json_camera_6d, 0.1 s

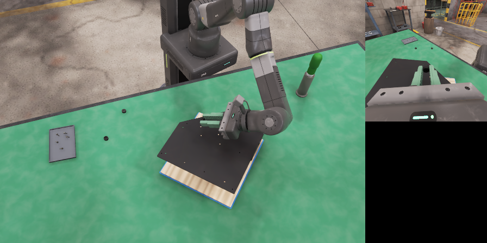R 75 -5 1067, -83 -1 55, 33 -81 48, 17. Camera 1057, 0 -58 -81
{"arm": {"position": [0.075, -0.005, 1.067], "rotation": [-0.442, -0.587, -0.678, 0.335, -0.809, 0.483], "gripper": 0.017}}

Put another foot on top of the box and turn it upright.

{"arm": {"position": [0.078, 0.015, 1.082], "rotation": [-0.379, -0.631, -0.676, 0.320, -0.775, 0.544], "gripper": 0.011}}
